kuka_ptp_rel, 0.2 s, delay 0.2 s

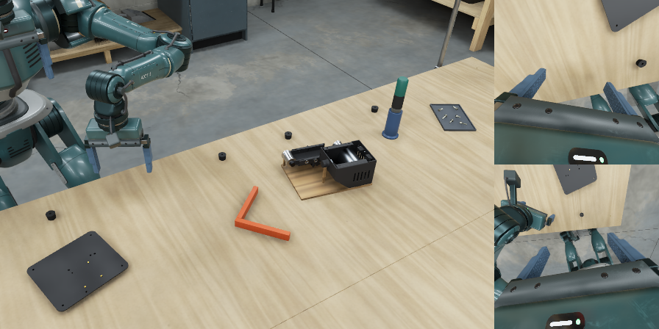R joints 114 26 -74 101 -62 110 -85, 358 -69 365, 0 0 -100, -19 -98 0, 110. L joints 76 24 -74 98 78 -101 24, 447 62 122, 0 0 -100, -74 -68 0, 110. Torso joints 328. Base. Camera 1214 -365 794, -52 58 -63, 74 67 0

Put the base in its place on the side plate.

R: PTP_REL {A1 -1.07, A2 1.97, A3 -4.10, A4 0.25, A5 -2.57, A6 -3.19, A7 13.29}
L: PTP_REL {A1 -0.24, A2 -1.18, A3 -0.38, A4 -0.80, A5 -0.54, A6 0.34, A7 0.35}
SET_torso({t1 2.4})
